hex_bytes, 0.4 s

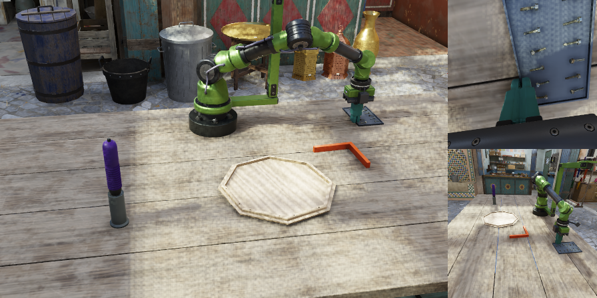R 477 752 1537, 1 100 1, 98 -1 18, 3. Camera 1527, 0 50 87, 100 -1 0

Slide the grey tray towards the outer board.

8018067FA7F17F8800CF7
